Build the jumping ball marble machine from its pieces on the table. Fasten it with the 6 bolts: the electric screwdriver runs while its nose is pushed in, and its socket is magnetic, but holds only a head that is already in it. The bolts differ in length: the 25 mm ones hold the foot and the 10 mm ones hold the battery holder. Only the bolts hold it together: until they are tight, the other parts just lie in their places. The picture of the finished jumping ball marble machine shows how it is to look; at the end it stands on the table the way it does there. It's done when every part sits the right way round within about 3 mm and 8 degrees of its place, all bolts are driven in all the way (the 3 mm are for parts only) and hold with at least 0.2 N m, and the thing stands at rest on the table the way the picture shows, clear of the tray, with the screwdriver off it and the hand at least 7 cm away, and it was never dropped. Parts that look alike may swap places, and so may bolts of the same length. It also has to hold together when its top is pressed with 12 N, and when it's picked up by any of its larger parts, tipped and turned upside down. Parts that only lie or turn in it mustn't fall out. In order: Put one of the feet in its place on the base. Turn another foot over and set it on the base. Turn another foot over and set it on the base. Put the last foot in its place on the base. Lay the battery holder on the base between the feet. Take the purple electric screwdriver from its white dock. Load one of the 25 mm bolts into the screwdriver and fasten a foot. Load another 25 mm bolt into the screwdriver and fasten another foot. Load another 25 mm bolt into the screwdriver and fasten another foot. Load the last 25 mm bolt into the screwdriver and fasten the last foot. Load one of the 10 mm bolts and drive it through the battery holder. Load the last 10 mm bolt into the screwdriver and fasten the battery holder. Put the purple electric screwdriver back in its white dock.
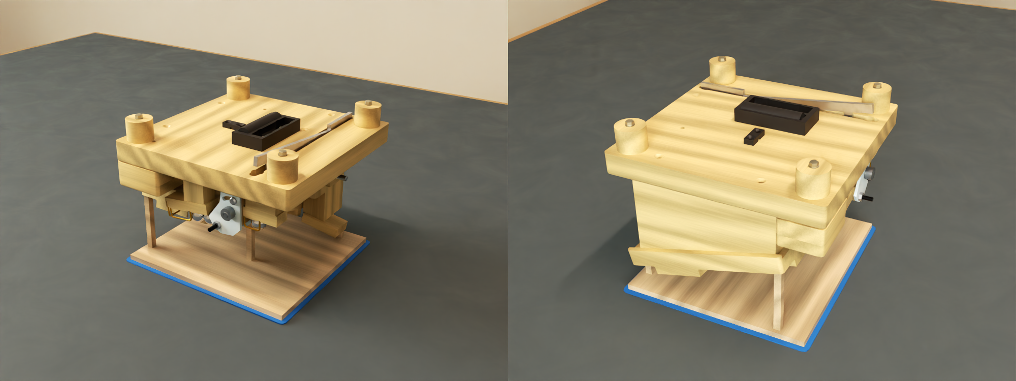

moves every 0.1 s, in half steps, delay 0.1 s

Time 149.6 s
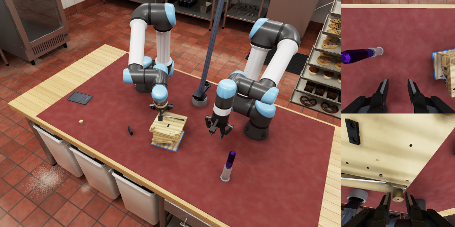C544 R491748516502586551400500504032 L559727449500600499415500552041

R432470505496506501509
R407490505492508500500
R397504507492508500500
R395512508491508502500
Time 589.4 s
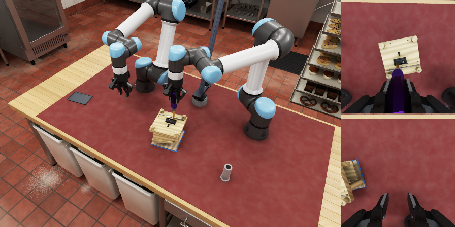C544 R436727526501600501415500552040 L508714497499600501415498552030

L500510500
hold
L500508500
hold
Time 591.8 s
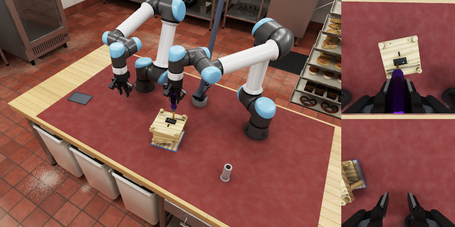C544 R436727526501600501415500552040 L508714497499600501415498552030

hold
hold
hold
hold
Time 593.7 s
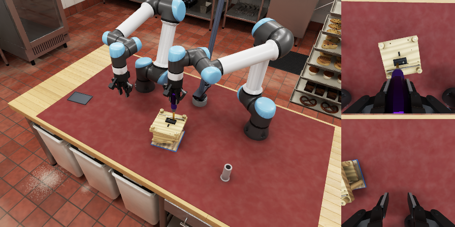C544 R436727526501600501415500552040 L508715497499600501415498552030

hold
hold
hold
hold
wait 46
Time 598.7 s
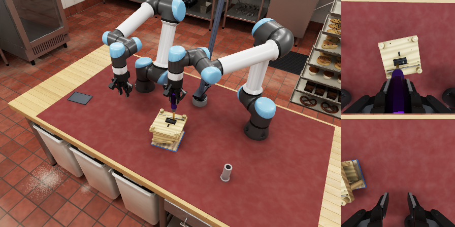C544 R436727526501600501415500552040 L508715497499600501415498552030

hold
hold
hold
hold
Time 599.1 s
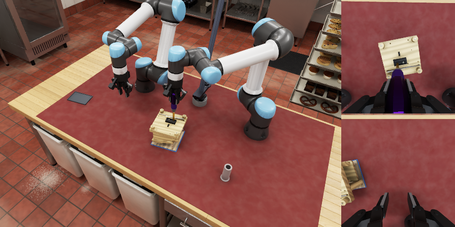C544 R436727526501600501415500552040 L508715497499600501415498552030

hold
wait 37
L502502498
L503482496
L511464488
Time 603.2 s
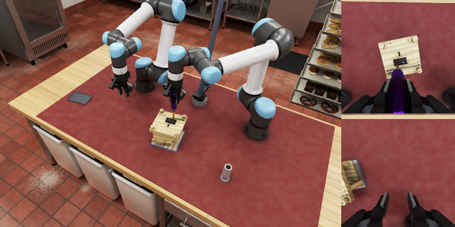C544 R436727526501600501415500552040 L508714497499600502415498552030

L533456466
L554460443
L564478431
L567492425
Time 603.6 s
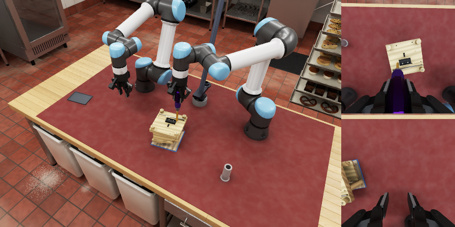C544 R436727526501600501415500552040 L514707490498600501415497552030

L568498423
L570498424
L570498424
L570498422
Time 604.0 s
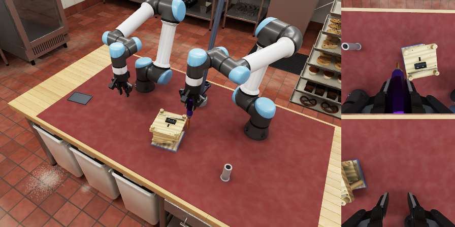C544 R436727526501600501415500552040 L529706474498600502415497552030

L570500422
L568500423
L570498422
L570498422
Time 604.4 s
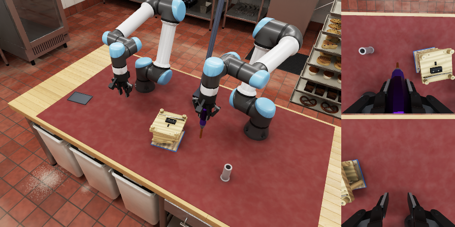C544 R436727526501600501415500552040 L544706457498600502415497552030

L572498420
L572498420
L572500422498500500500
L569502426
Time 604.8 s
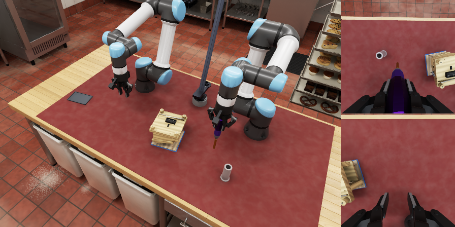C544 R436727526501600501415500552040 L560706441498600501415497552030

L564510431
L552520443498500498500
L531530465
L513530484
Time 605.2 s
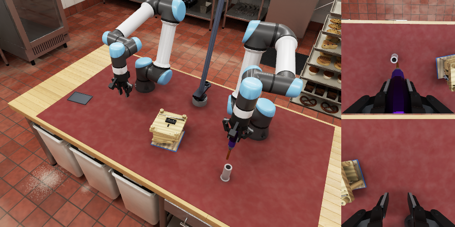C544 R436727526501600501415500552040 L573708426498600501415497552030

L503518494
hold
hold
hold
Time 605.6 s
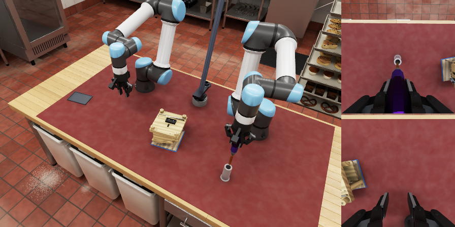C544 R436727526501600501415500552040 L575713424498600500415498552030

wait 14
L500514502
L500534502
L500550502
L500556500
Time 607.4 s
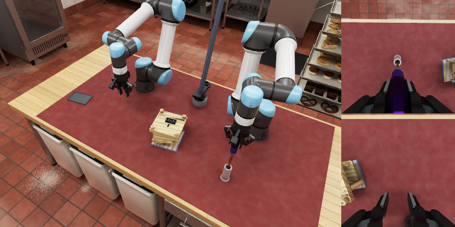C544 R436727526501600501415500552040 L575718424499600501415498552030

L500558500
L500558500
L500558502
L500556502
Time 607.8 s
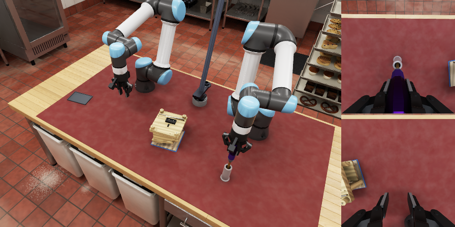C544 R436727526501600501415500552040 L575729424499600501415498552030

L500550500
L502540500
L502524500
hold
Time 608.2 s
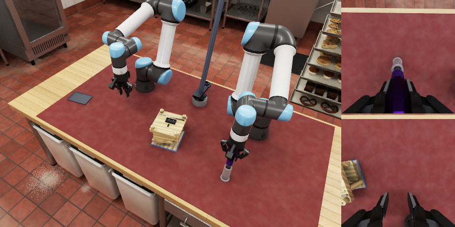C544 R436727526501600501415500552040 L575741425499600501415498552030

hold
hold
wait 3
L500500500
L500502500
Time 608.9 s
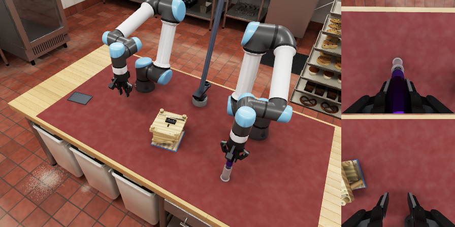C544 R436727526501600501415500552040 L575742425498600500415498552030

L500504500
L500504498
L500504500
L500504500
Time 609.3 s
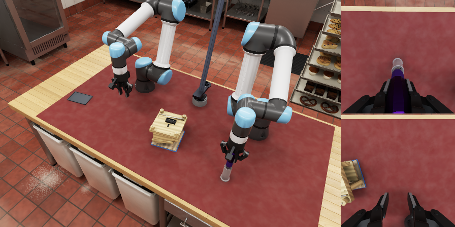C544 R436727526501600501415500552040 L575743424498600500415498552030

L500506500
L500506500
L500498500
hold
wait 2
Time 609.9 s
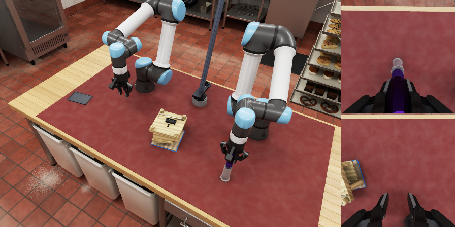C544 R436727526501600501415500552040 L575743424498600500415498552030

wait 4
L500500500500500500522
hold
hold
hold
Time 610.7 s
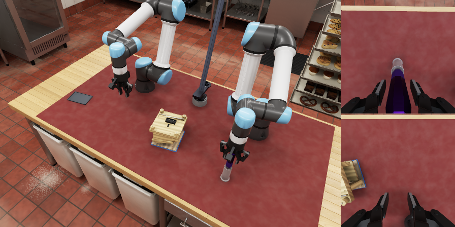C544 R436727526501600501415500552040 L575743424498600500415498552053

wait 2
L500490500
L500468500
L500444500
L500424500
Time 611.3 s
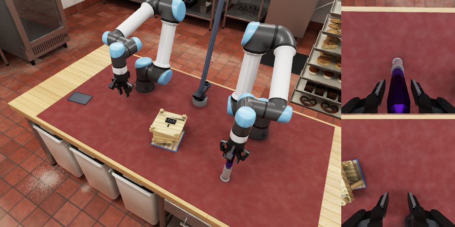C544 R436727526501600501415500552040 L575740424498600500415498552053

L500414502
L500412502
L500420500
L500438498
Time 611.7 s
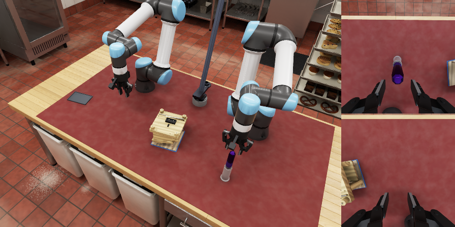C544 R436727526501600501415500552040 L575723425498600500415499552053

L500460498
L498482498
hold
hold
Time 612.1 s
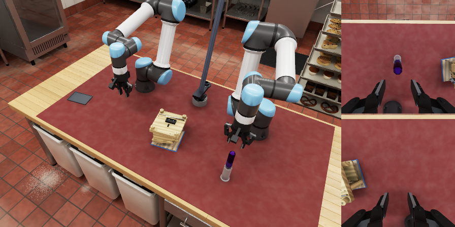C544 R436727526501600501415500552040 L575713424498600500415498552053

hold
hold
hold
hold
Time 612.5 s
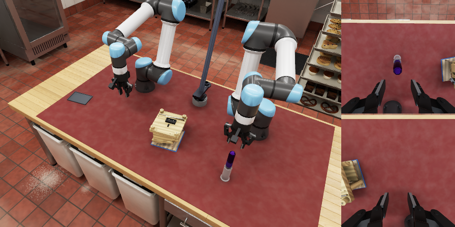C544 R436727526501600501415500552040 L575713424498600500415498552053

hold
hold
hold
hold
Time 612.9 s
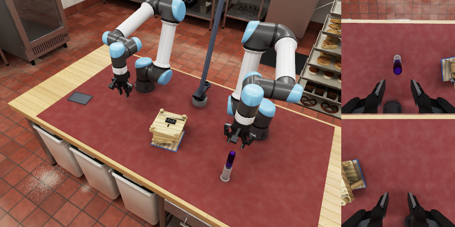C544 R436727526501600501415500552040 L575713424498600500415498552053

done
